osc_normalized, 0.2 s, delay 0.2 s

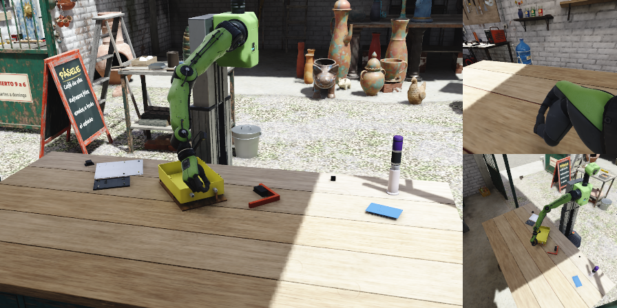R 245 -767 862, 55 13 -82, 19 -98 -2, 0, tips 18 41 106, 19 54 107, 7 44 66, -10 42 58. Base. Camera 941 -2106 1590, -38 85 -37, 92 40 -3

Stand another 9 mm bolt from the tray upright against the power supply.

[0.258, 0.127, 0.002, 0.000, -0.083, -0.016, 1.00, 0.000, 0.000, 0.000, 0.000, 0.000, 0.000, 0.000, 0.000, 0.000, 0.000, 0.000, 0.000, 0.000, 0.000, 0.000]
